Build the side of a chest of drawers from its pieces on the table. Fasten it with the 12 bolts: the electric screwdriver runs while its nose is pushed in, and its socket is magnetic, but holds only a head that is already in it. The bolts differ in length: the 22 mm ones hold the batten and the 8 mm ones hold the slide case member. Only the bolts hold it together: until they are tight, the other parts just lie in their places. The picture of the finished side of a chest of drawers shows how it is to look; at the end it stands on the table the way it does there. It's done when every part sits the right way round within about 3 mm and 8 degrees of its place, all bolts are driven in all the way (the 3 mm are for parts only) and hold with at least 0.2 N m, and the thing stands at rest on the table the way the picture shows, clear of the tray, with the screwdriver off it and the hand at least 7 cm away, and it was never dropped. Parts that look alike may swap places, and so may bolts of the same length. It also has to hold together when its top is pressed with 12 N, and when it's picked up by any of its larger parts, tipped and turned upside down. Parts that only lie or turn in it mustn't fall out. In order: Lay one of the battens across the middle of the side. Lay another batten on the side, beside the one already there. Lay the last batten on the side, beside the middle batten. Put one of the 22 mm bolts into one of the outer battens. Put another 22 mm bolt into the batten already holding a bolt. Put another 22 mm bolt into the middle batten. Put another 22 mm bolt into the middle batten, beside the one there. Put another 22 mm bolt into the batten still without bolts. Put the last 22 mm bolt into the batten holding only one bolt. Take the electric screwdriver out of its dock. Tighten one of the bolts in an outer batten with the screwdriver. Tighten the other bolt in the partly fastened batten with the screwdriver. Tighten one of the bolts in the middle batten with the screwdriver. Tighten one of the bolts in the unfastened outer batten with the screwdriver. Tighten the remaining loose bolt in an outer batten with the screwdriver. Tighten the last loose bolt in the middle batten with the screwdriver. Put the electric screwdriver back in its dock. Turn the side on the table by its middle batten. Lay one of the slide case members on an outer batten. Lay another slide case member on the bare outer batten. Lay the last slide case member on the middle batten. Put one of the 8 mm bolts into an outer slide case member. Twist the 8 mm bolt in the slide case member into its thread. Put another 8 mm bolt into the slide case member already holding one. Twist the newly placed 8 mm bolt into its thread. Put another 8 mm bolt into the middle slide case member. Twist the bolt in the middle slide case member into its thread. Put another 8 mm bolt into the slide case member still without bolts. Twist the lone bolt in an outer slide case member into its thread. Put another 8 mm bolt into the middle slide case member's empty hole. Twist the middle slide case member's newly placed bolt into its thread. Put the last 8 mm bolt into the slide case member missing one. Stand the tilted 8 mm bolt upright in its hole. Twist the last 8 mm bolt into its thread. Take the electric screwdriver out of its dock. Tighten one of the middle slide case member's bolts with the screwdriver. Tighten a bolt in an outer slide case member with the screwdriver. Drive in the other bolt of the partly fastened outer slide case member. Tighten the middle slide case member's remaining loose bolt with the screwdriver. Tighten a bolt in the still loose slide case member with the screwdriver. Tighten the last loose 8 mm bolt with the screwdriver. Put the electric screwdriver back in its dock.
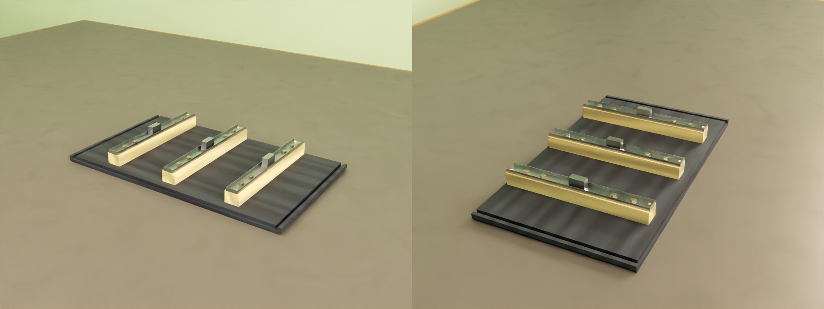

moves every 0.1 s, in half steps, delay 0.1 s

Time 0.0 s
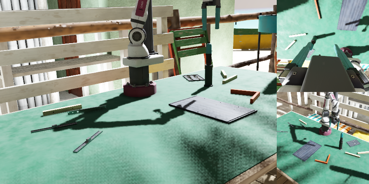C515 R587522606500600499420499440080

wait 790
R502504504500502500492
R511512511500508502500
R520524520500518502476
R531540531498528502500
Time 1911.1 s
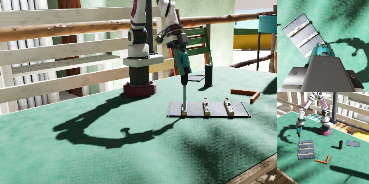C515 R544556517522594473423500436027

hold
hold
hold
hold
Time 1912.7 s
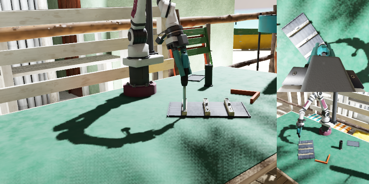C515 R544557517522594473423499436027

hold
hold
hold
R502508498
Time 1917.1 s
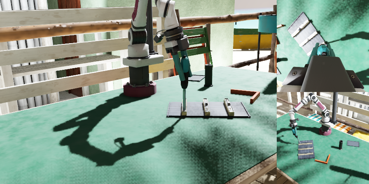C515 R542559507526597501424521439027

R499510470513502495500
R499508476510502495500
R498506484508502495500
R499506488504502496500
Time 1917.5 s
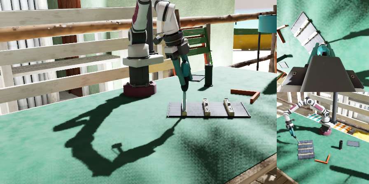C515 R542560502528595514424531442027

hold
hold
hold
hold
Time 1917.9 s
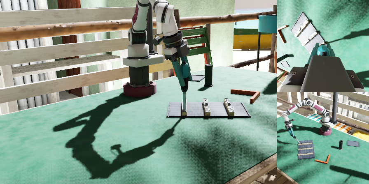C515 R541561501529594516424532443027

hold
hold
hold
hold
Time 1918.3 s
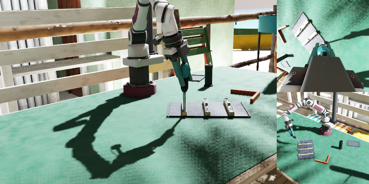C515 R541561501529595516424532443027

hold
hold
hold
hold
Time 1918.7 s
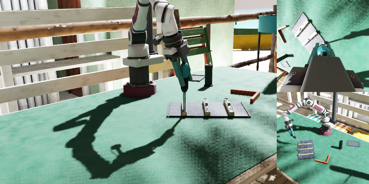C515 R541561501529595516424532443027

hold
hold
hold
hold
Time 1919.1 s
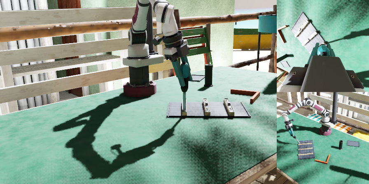C515 R541561501529595516424532443027

hold
hold
hold
hold
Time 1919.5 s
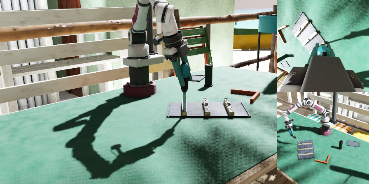C515 R541561501529595516424532443027

hold
hold
hold
hold
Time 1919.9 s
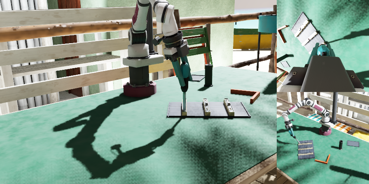C515 R541561501529595516424532443027

hold
hold
hold
hold
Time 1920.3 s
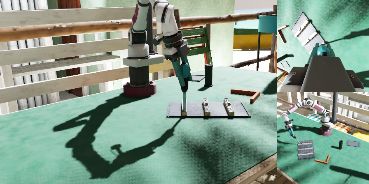C515 R541561501529595516424532443027

hold
hold
hold
hold
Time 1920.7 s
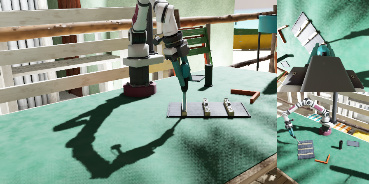C515 R541561501529595516424532443027

hold
hold
hold
hold
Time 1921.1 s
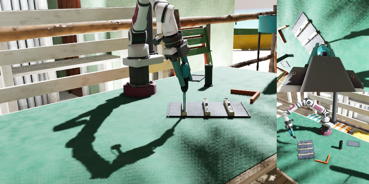C515 R541561501529595516424532443027

hold
hold
hold
hold
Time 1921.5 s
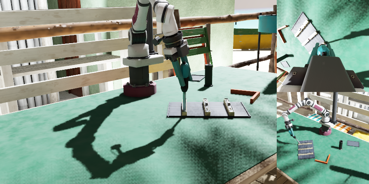C515 R541561501529595516424532443027

hold
hold
hold
hold
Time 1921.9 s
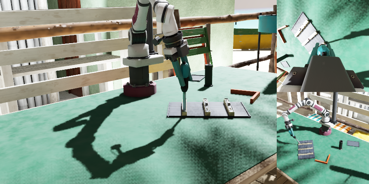C515 R541561501529595516424532443027

hold
hold
hold
hold
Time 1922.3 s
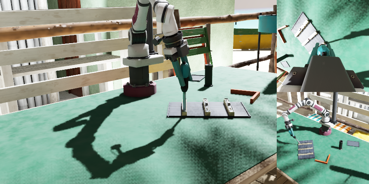C515 R541561501529595516424532443027

hold
hold
hold
hold
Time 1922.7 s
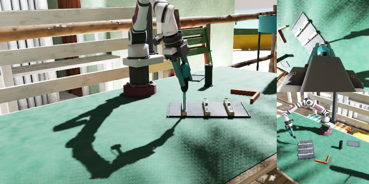C515 R541561501529595516424532443027

hold
hold
hold
hold
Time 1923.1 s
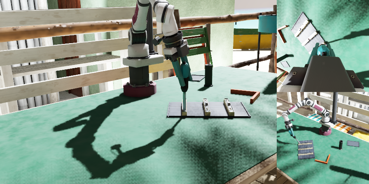C515 R541561501529595516424532443027

hold
hold
hold
hold
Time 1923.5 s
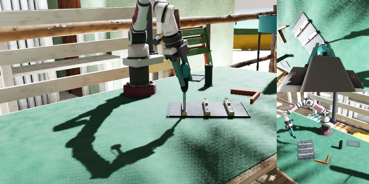C515 R541561501529595516424532443027

hold
hold
hold
hold
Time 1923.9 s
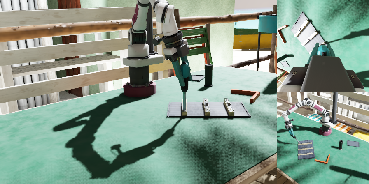C515 R541561501529595516424532443027

hold
hold
hold
hold
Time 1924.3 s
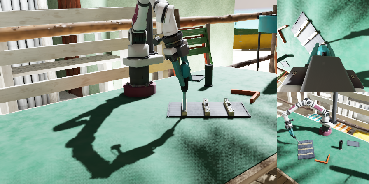C515 R541561501529595516424532443027

hold
hold
hold
hold
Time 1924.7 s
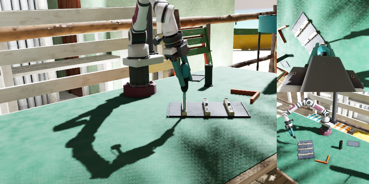C515 R541561501529595516424532443027

hold
hold
hold
hold
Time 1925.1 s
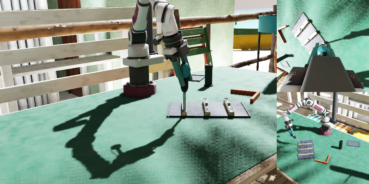C515 R541561501529595516424532443027

hold
hold
hold
hold
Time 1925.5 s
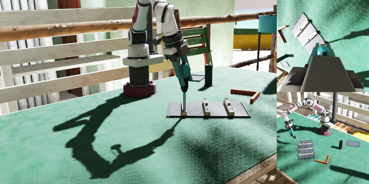C515 R541561501529595516424532443027

hold
hold
hold
hold
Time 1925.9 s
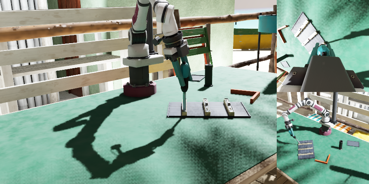C515 R541561501529595516424532443027

hold
hold
hold
hold
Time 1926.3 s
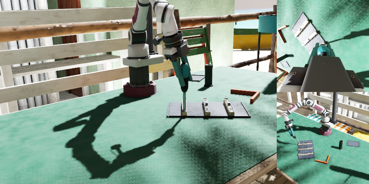C515 R541561501529595516424532443027

hold
hold
hold
hold
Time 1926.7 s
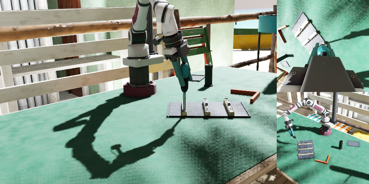C515 R541561501529595516424532443027

hold
hold
hold
hold
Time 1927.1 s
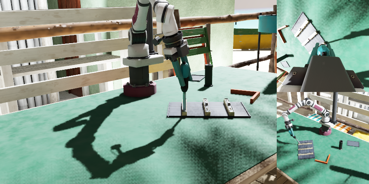C515 R541561501529595516424532443027

hold
hold
hold
hold
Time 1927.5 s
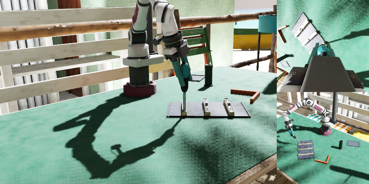C515 R541561501529595516424532443027

hold
hold
hold
hold
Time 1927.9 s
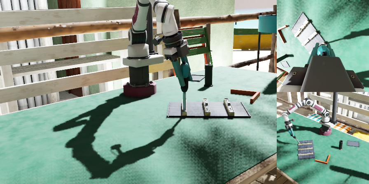C515 R541561501529595516424532443027

hold
hold
hold
hold
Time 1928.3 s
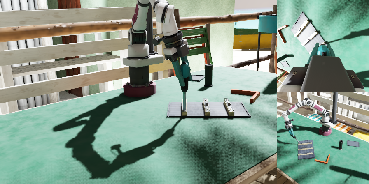C515 R541561501529595516424532443027

hold
hold
hold
hold
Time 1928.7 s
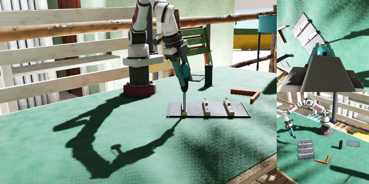C515 R541561501529595516424532443027

hold
hold
hold
hold
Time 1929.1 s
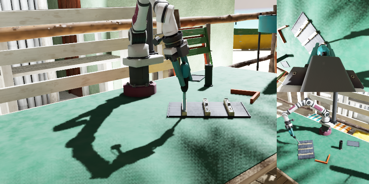C515 R541561501529595516424532443027

hold
hold
hold
hold
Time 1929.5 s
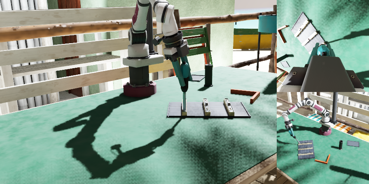C515 R541561501529595516424532443027

R504500500
R508488497496502498500
R516476498492502501500
R535468508485502508500
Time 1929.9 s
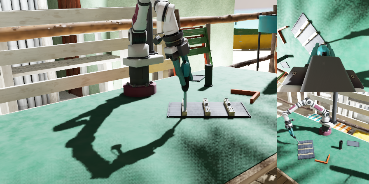C515 R542559500529595514424531443027

R555468522475502513500
R570470535465504514500
R577472542461508510500
R571482541462510504500
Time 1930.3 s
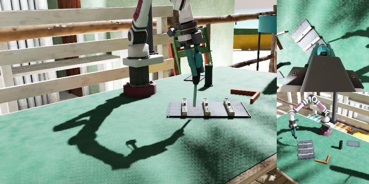C515 R555554506520598492420511441027

R558494534468510497500
R537504524479506496500
R517508512490504497500
R504506504
